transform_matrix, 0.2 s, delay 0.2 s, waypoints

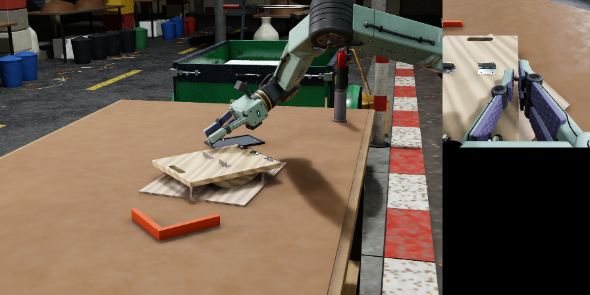R 822 74 78, 61 67 -42, 74 -68 0, 6. Base. Camera 386 1511 483, 27 -92 -28, -96 -27 -2
matrix: 0.287 0.735 0.614 0.822 0.305 -0.678 0.669 0.074 0.908 -0.005 -0.419 0.078; gripper: 0.006
base: 0.000 0.000 0.000

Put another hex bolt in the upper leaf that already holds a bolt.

matrix: 0.720 0.558 0.414 0.824 0.477 -0.830 0.290 0.092 0.505 -0.011 -0.863 0.100; gripper: 0.000
